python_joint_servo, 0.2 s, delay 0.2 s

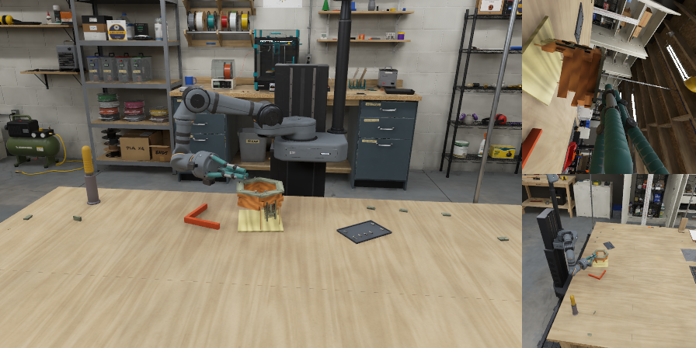R joints 56 10 68 105 15 117 0, 434 -188 153, 50 87 2, -73 41 54, 8. Torso joints 681. Base. Camera 1677 -6 595, -94 -9 -33, -10 100 0
arm.servo_j([0.976, 0.181, 1.182, 1.830, 0.256, 2.049, -0.009])
arm.gripper.move(0.008)
torso.move(0.681)
base.move(0.000, 0.000, 0.000)

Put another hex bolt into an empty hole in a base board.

arm.servo_j([0.975, 0.181, 1.192, 1.824, 0.259, 2.046, -0.010])
arm.gripper.move(0.004)
